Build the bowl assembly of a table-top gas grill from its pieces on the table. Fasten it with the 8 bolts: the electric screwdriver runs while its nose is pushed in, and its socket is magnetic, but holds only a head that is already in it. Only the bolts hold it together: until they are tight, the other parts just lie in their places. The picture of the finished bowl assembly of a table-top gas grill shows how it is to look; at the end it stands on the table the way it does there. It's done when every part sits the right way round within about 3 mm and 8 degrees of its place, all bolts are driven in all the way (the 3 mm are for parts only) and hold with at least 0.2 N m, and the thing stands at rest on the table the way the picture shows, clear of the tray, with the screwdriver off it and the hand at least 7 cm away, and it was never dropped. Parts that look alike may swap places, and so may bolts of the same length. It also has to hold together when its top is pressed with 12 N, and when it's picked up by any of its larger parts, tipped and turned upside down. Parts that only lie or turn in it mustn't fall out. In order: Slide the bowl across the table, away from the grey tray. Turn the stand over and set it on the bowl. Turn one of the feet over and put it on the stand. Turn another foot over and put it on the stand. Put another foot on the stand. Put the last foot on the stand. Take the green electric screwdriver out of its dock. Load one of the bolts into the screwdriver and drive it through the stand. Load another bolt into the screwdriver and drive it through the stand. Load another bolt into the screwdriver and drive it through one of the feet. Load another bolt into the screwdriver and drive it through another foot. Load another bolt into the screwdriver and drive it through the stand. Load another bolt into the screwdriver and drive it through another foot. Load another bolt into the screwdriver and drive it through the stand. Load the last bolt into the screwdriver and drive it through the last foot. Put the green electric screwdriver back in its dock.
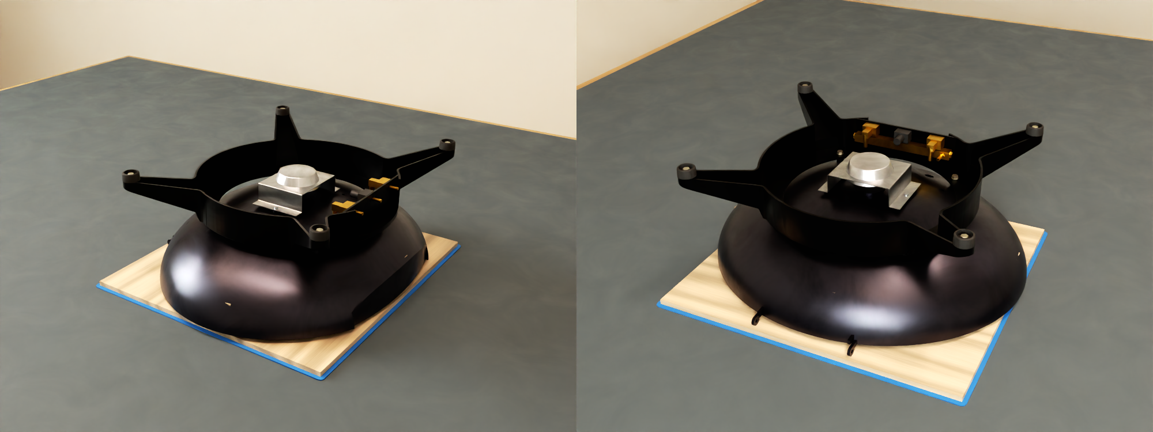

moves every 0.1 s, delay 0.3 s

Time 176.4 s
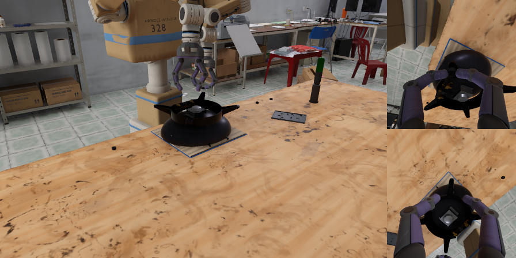C526 R492579488496597478401500517046t500469646i500531647e446490504 L507604559492598485592501460013t500516630i500486630e550515603

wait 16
L500500501
L500503501
L500505501
L501505501
L501504501
L500503501
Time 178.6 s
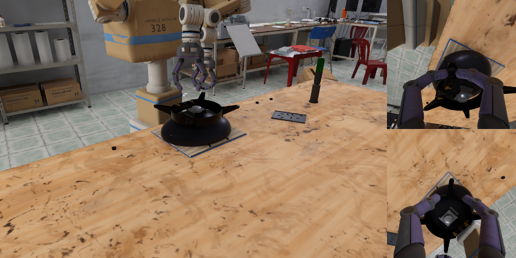C526 R492579488496597478401500517046t500469646i500531647e446490504 L507605560492598484592501460013t500516630i500486630e550516603

L499502501
L499502501
L500501501
L500500501
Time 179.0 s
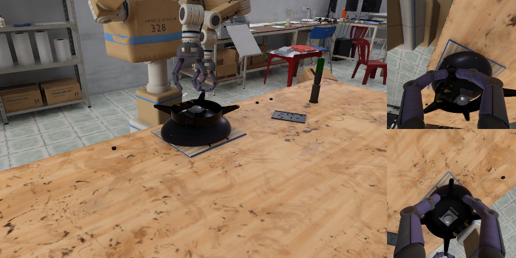C526 R492579488496597478401500517046t500469646i500531647e446490504 L508607559492598484592501460013t500516630i500486630e550518603

Li500501500
Lt500499500i500501500
Lt500502500i500498500
Lt500504500i500496500
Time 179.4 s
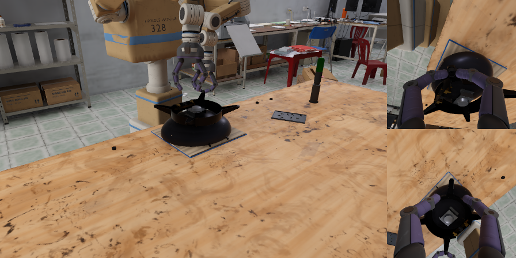C526 R492579488496597478401500517046t500469646i500531647e446490504 L508608559492598484592501460013t500516630i500486630e549518603

hold
Li500497500
hold
hold
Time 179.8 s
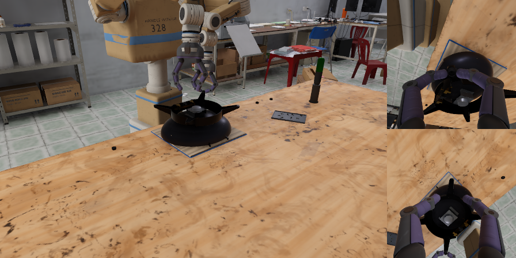C526 R492579488496597478401500517046t500469646i500531647e446490504 L508608559492598484592501460017t500518630i500484630e549518603

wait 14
L500497502
L500493502
L500489502
L499481502
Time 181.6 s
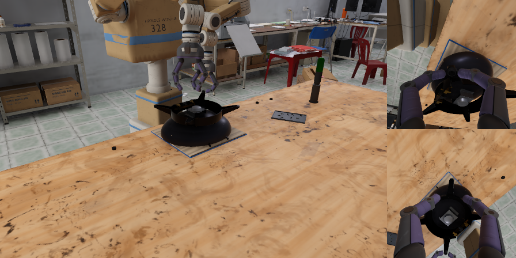C526 R492579488496597478401500517046t500469646i500531647e446490504 L508608559492598484592501460022t500520630i500481631e549518603

L499474502500500499500
L500470501
L501470501
L501481501
